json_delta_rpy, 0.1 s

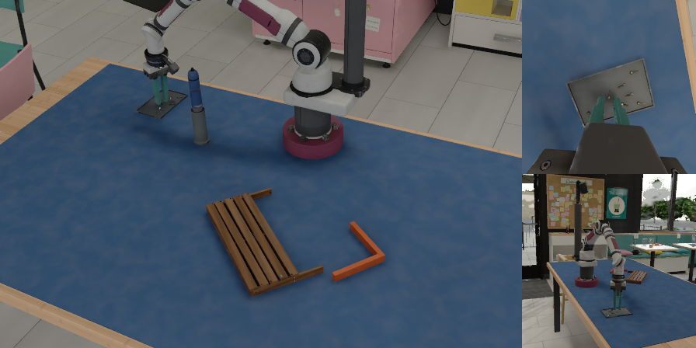R 10 -508 26, -4 -9 -99, -91 42 0, 15. Camera 1446 665 1130, -68 -40 -61, -46 88 -6

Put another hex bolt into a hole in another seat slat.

{"arm": {"position": {"x": 0.0, "y": 0.0, "z": -1.8}, "rotation": {"roll": 0.0, "pitch": 0.0, "yaw": 0.2}}}
